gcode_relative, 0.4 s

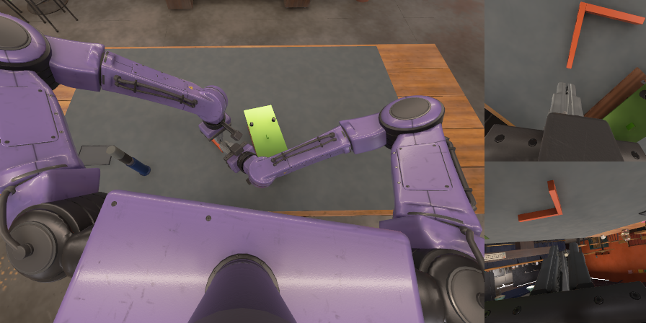R 383 111 140, 56 66 -50, -77 64 0, 14. L 411 144 143, 4 5 -100, 77 -64 0, 2. Base. Camera 106 8 732, 36 5 -93, 14 -99 0

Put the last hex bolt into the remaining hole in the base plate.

T1 G91 G1 X2.8 Y2.4 Z-4.1
T2 G91 G1 X0.0 Y0.0 Z0.0 A0.0 B0.0 C0.0 S0.0
